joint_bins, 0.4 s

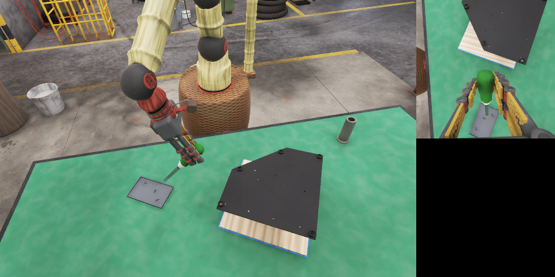R joints 28 10 30 82 21 68 62, 558 -174 226, 3 36 -93, 99 -16 -3, 35. Torso joints 141. Base. Camera 1067 -198 776, -71 10 -70, 20 98 -6

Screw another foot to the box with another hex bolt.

131 123 124 130 172 159 111 50 128 128 128 128
